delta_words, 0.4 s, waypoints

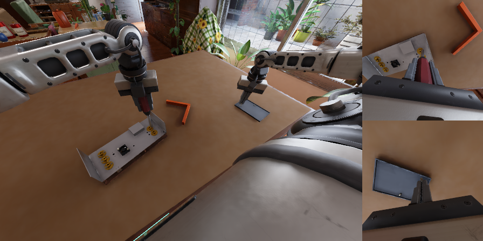R 314 412 477, -7 100 -3, -95 -6 32, 2. L -126 296 313, 0 100 1, 98 0 21, 28. Base. Head -33 50. Camera 449, 0 76 64, 100 0 0

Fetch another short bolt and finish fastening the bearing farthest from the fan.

R left 77 up 18 near 60 tipnear 8 cw 10 tipleft 13 close 1 L down 6 tipaway 0 close 28 B500500500 E501500
